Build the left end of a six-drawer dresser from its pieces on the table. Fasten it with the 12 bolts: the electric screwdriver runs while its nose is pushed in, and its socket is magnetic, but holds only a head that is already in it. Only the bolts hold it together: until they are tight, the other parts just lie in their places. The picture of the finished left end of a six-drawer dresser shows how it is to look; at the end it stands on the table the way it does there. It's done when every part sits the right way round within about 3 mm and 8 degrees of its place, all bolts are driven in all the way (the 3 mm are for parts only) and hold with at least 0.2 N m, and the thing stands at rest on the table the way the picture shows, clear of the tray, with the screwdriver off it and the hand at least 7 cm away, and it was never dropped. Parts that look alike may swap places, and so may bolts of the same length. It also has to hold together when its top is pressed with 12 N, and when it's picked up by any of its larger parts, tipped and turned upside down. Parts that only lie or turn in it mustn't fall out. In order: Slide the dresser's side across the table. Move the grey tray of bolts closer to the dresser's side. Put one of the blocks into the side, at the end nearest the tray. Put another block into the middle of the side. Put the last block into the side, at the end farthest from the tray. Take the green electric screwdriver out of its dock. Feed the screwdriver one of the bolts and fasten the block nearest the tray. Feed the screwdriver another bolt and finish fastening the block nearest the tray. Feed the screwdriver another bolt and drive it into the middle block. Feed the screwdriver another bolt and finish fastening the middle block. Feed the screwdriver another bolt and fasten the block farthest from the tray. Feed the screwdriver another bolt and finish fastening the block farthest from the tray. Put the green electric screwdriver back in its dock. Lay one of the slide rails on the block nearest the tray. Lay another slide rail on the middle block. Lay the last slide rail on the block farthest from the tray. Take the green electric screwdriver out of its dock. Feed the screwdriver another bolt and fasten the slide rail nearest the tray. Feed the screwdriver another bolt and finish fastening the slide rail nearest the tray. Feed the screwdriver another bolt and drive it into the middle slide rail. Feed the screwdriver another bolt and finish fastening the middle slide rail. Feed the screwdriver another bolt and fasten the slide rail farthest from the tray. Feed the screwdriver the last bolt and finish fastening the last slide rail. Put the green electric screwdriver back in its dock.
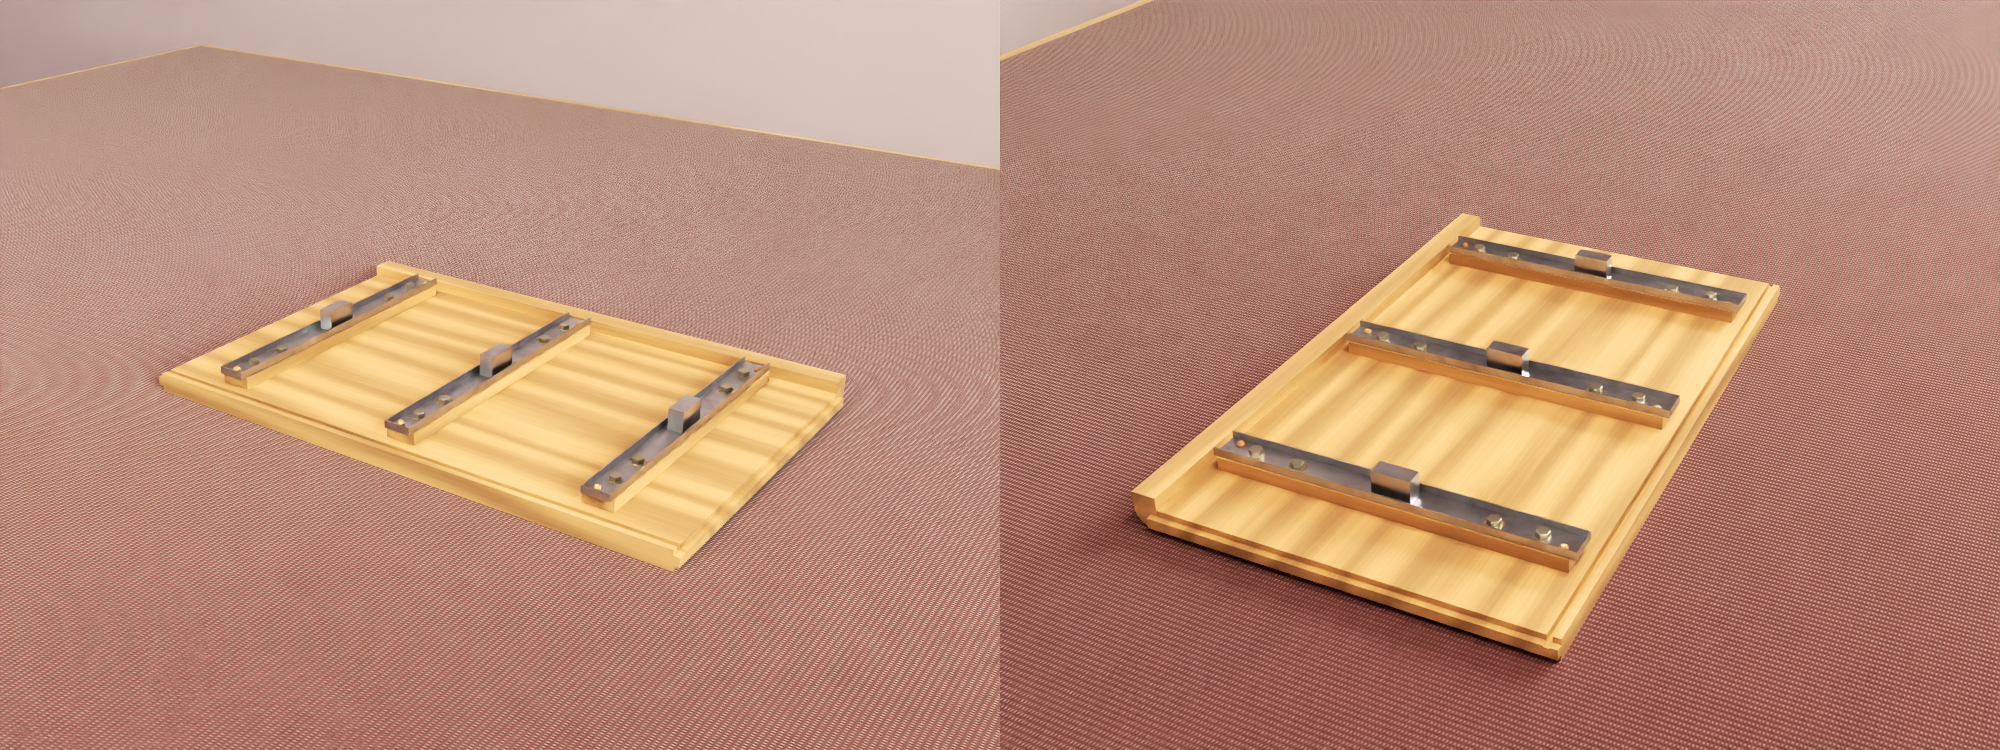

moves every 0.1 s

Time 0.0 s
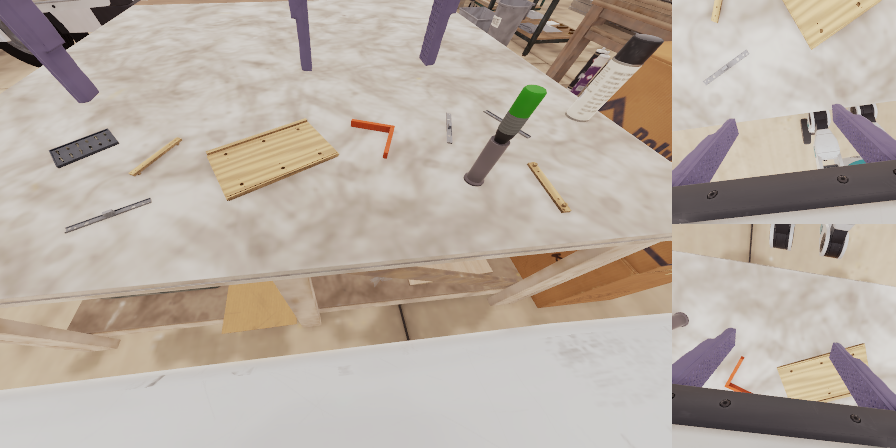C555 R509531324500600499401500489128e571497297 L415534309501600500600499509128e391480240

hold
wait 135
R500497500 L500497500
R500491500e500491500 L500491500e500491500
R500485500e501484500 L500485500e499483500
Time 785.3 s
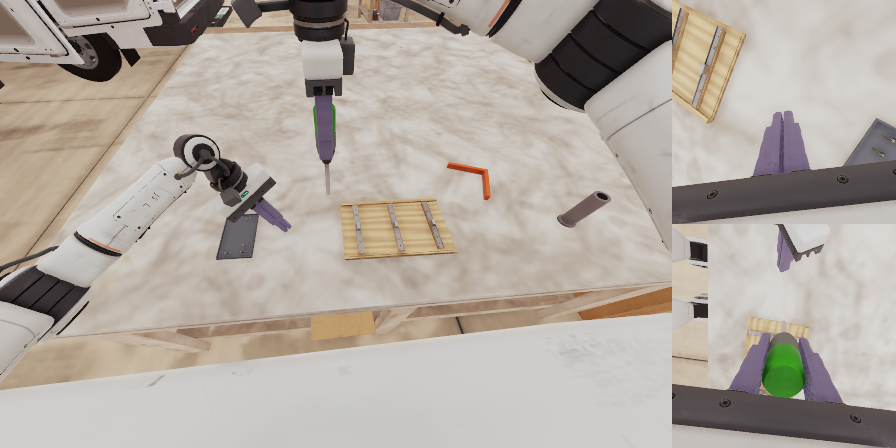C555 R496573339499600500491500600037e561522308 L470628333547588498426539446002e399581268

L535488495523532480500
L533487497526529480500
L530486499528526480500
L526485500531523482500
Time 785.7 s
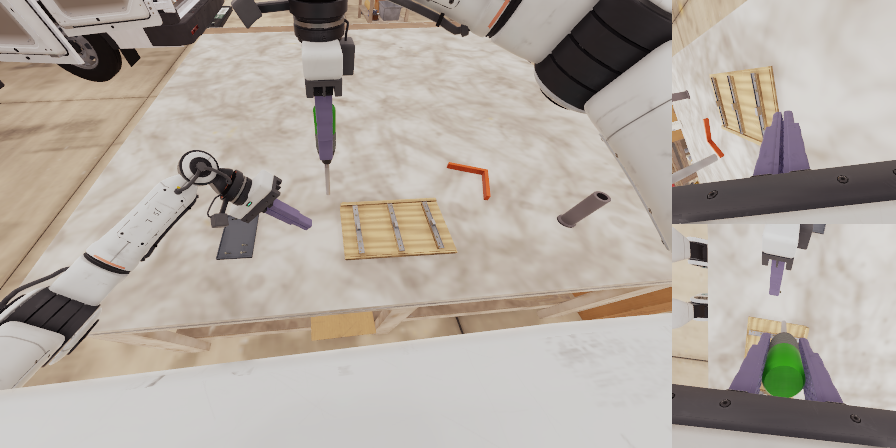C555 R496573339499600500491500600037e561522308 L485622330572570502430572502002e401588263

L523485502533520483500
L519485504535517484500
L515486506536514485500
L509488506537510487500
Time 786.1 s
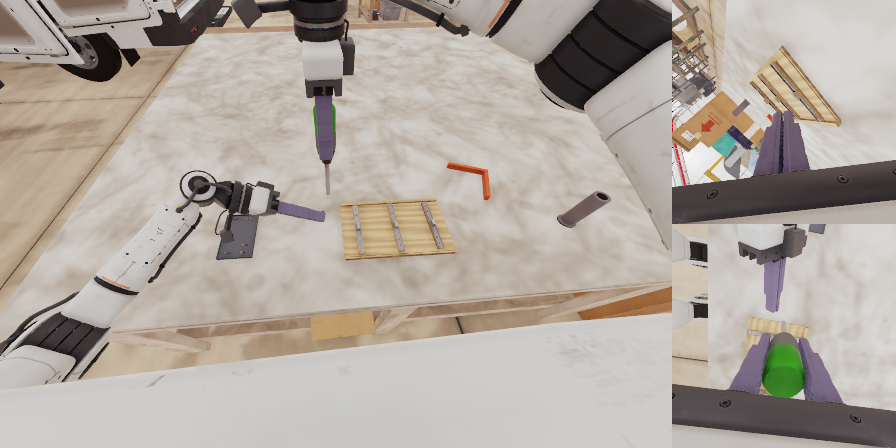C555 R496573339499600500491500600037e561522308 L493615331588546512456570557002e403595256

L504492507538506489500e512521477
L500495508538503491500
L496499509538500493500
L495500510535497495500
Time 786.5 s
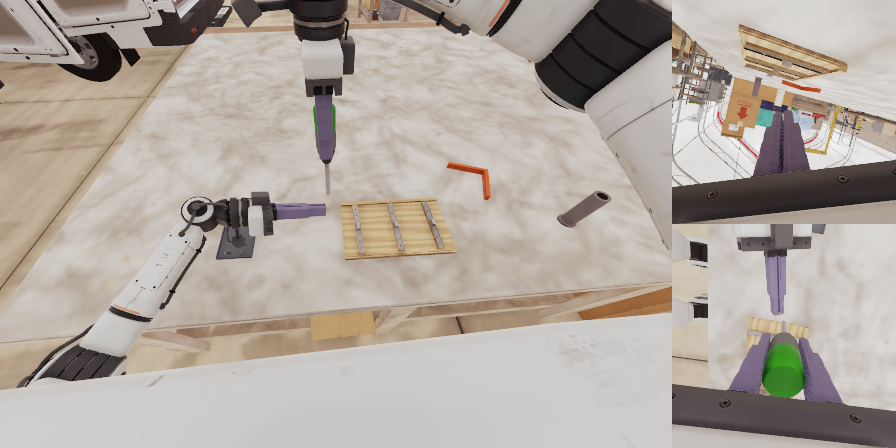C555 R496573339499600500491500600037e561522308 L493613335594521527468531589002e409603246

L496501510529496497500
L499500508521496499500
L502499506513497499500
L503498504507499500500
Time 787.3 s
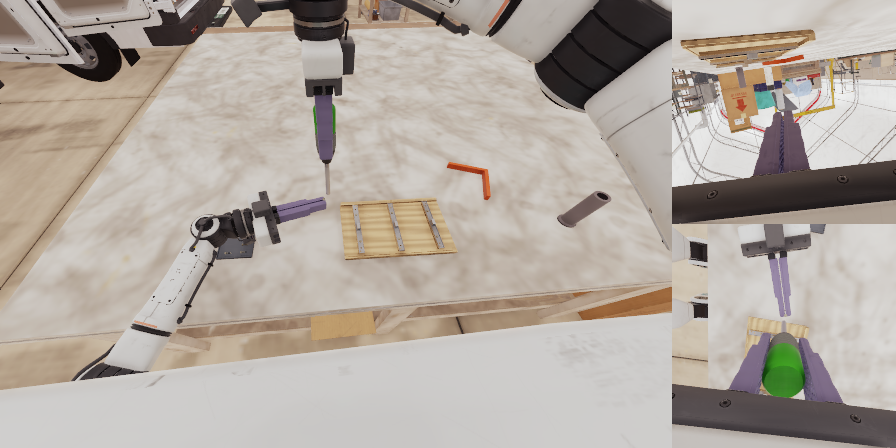C555 R496573339499600500491500600037e561522308 L494613339593507537463499593002e416607242

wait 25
L501499500500500500509
L502497499
L504494499
L505492499
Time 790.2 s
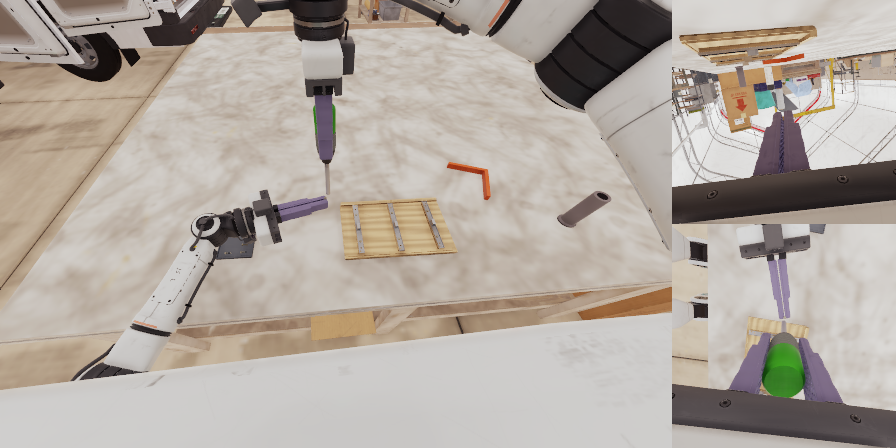C555 R496573339499600500491500600037e561522308 L495611339593507537463499593002e416607242

L505491499
L504493499
L502494500
L501494500
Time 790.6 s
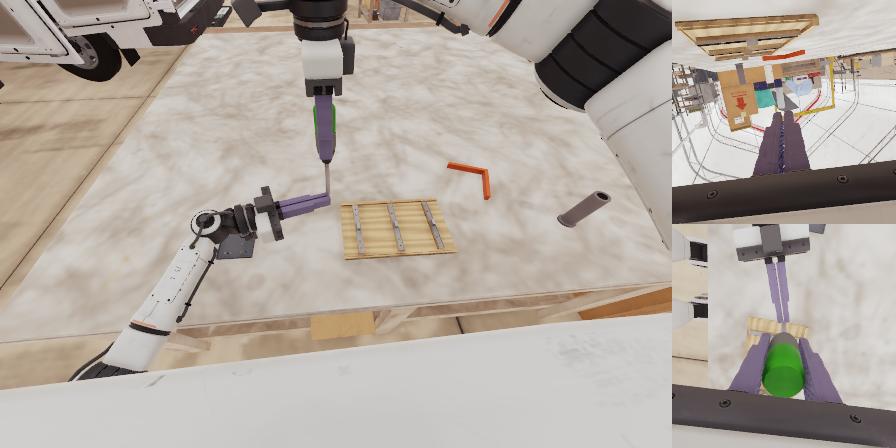C555 R496573339499600500491500600037e561522308 L496608338593507537463499593002e415607242

L500494500
L500494500
L501493500501500499500
L501493500501500499509
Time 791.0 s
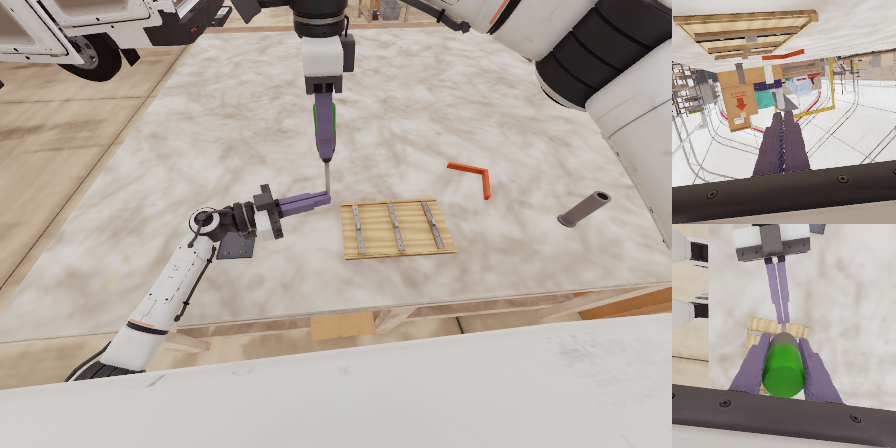C555 R496572339499600500491500600037e561522308 L497606338593508537463499593002e415607242

L500492500
L500493500
L500494500
hold
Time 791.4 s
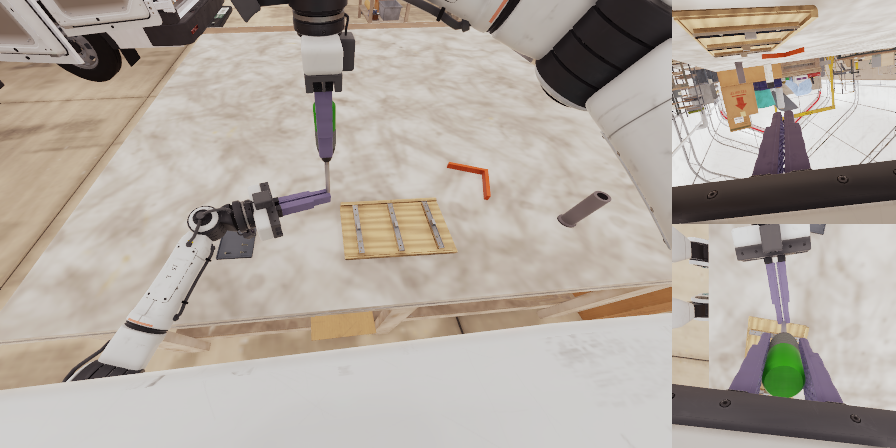C555 R496572339499600500491500600037e561521308 L496605338593508537463499593003e414606243

hold
hold
hold
R500499500500500500500 L500500500500500500500
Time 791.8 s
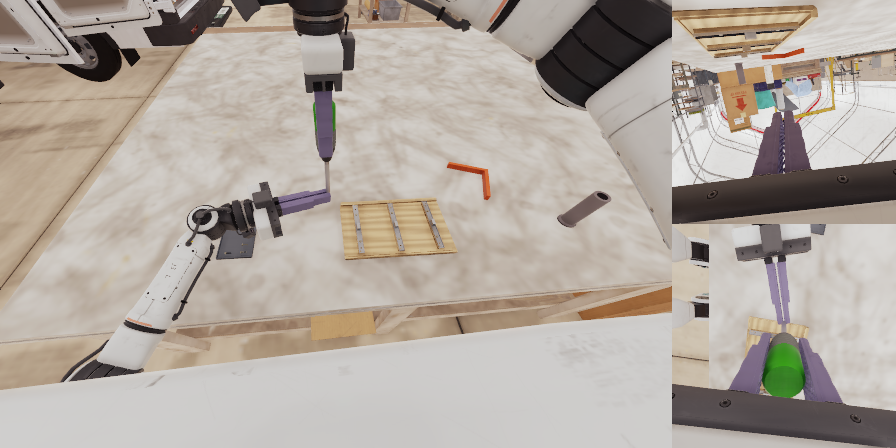C555 R496572340499600500491500600037e561521308 L497605338593508537463499593003e414606243

hold
hold
hold
hold
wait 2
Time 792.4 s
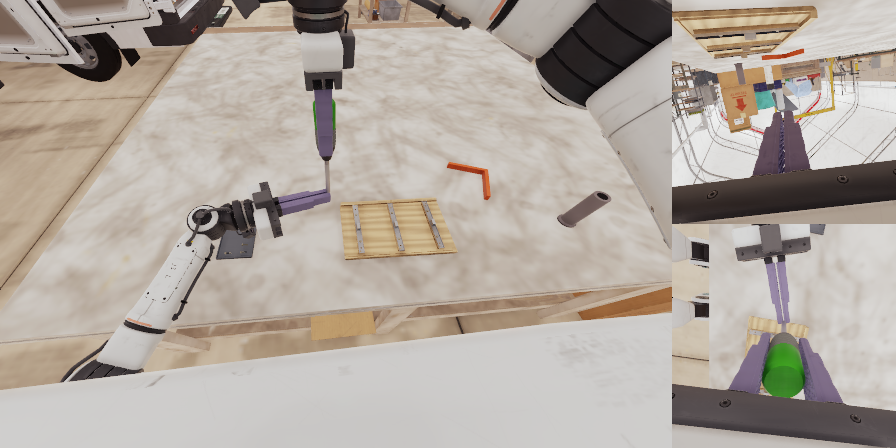C555 R496571340499600500491500600037e560521308 L496605339592508537463499593002e414606243

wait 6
L500500500
L500503499
L500504499
hold
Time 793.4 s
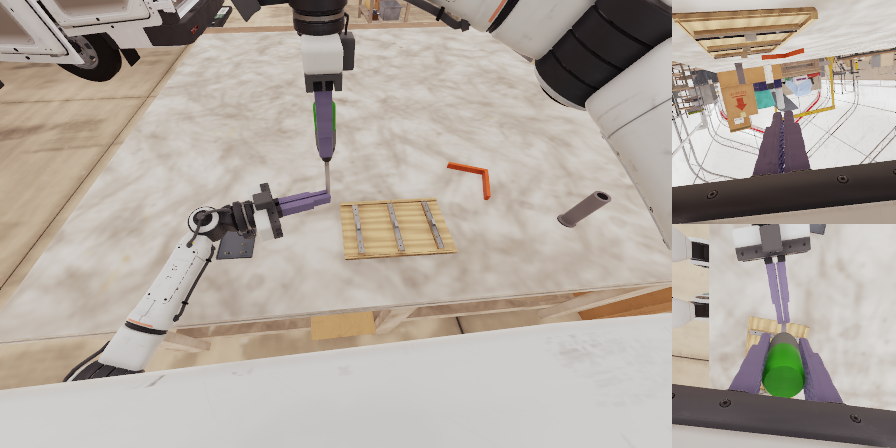C555 R496572340499600500491500600037e561521308 L497606338592508537463498593002e414606242

L500503500499500500514
L500502500499500501507
L500502499500500501500
hold
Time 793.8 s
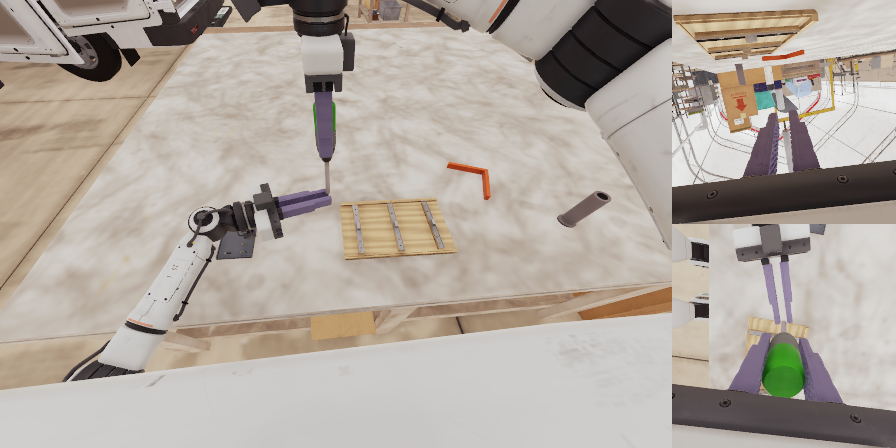C555 R496572340499600500491500600037e561522308 L497606338592508537463499593016e414606242

L500502500500500500497
L500504500
L500507500
L500511500
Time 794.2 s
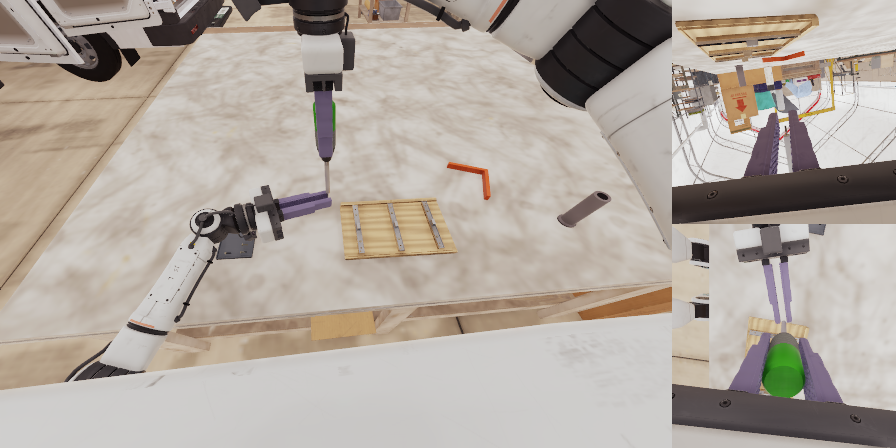C555 R496572340499600500491500600037e561521308 L497608338592508537463499593013e415607242

L501511500500500500497
L500508501
L500505500
L500502500500500500509
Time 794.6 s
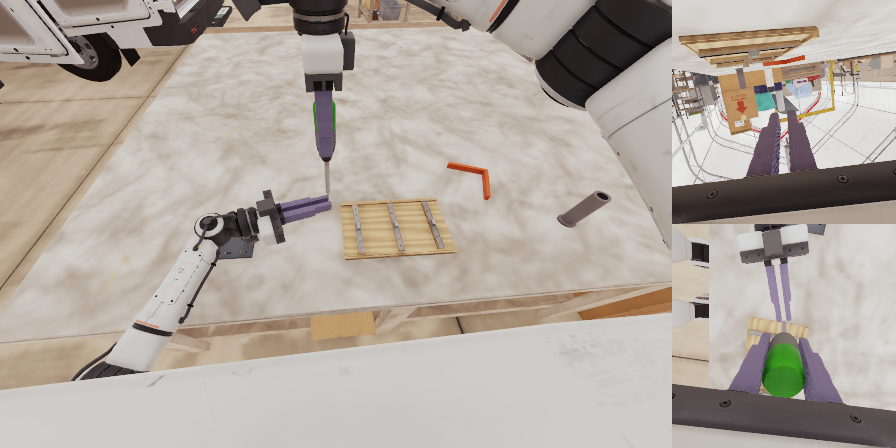C555 R496572340499600500491500600037e561521308 L497612339592508537463499593010e416607242

L500500500500500500497
hold
hold
L500500500500500500509
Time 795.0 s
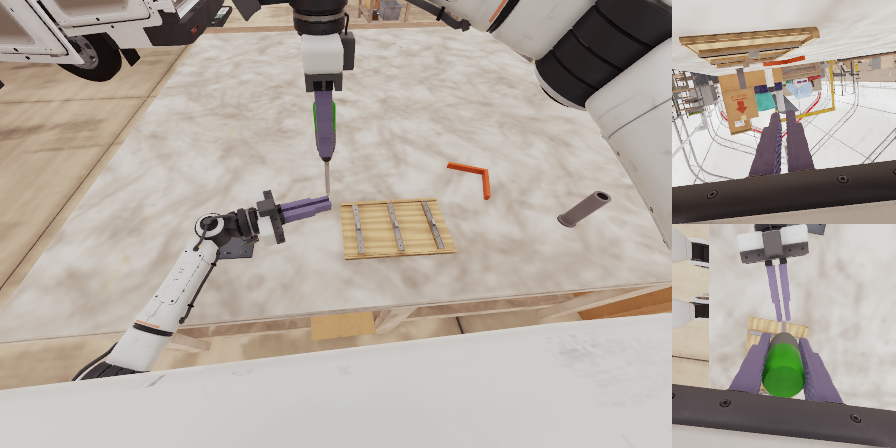C555 R496572340499600500491500600037e561521308 L497612339593508537463499593005e416607242

hold
hold
hold
hold
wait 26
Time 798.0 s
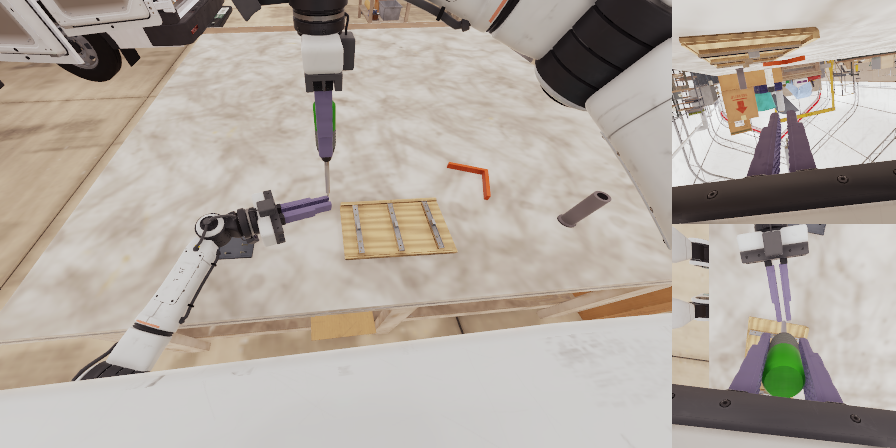C555 R496572340499600500491500600037e561521308 L497612339593508537463499593009e416607242

R501500499
R503502497 L497499498
R507505495 L494499496498500500500
R511510491 L493497494493501500500
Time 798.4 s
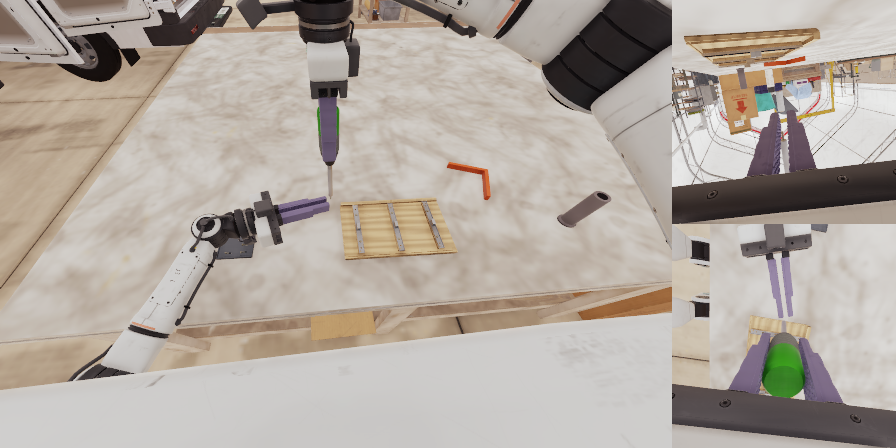C555 R498574338499600500491500600037e563522308 L495612337593509537463502593009e415607241

R515515488 L493496492486502500500
R519519486 L493495489477502501500
R521523485 L493496487469501503500
R521524484 L494499487462499504500
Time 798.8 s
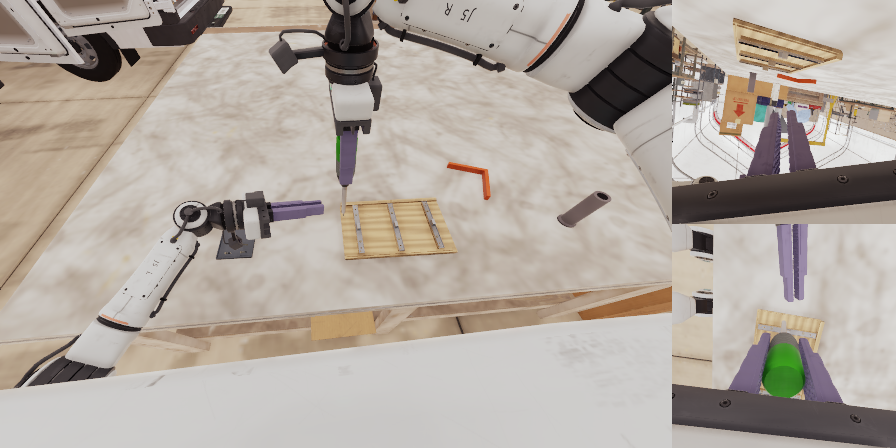C555 R506584332499600500491499600037e574528308 L492610333593525528464536586009e405602244

R521523483500500501500 L493504488458496505500e480482516
R521522483 L490508490459492506500
R519520485 L487510492460489507500
R516517488 L483512493461486509500
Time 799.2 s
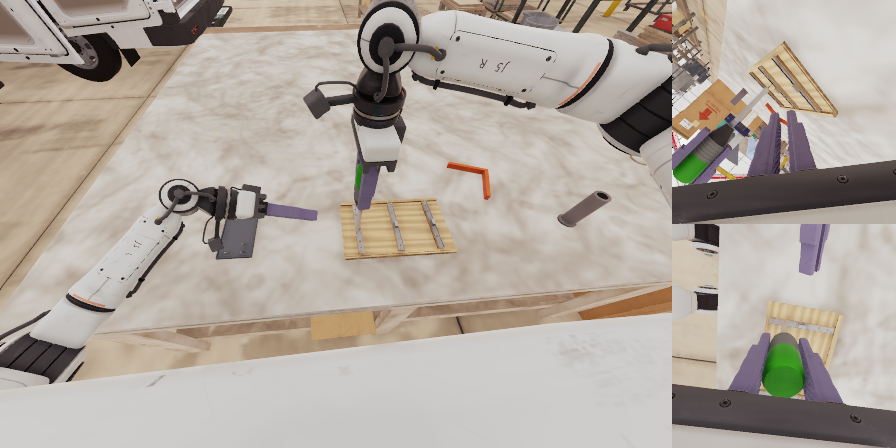C555 R515593325498600501491499600037e586534305 L487613329586549517449574543009e397594250

R511513491499501500500 L479514495462482510500
R507510495 L477514497464478511500
R504506499 L475513497466476512500
R502503500 L473512498468474512500
